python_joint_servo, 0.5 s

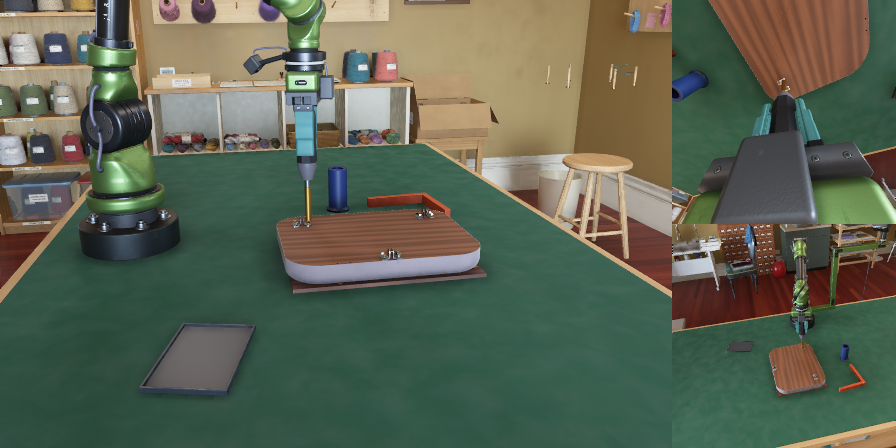R joints 29 2 15 117 -20 71 -19, 312 -80 179, 0 0 -100, -25 -97 0, 32. Camera 200 -1078 375, 15 94 -32, 99 -16 -1
arm.servo_j([0.511, 0.035, 0.265, 2.049, -0.354, 1.243, -0.336])
arm.gripper.move(0.032)

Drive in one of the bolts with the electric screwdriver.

arm.servo_j([0.511, 0.036, 0.264, 2.056, -0.351, 1.235, -0.336])
arm.gripper.move(0.001)
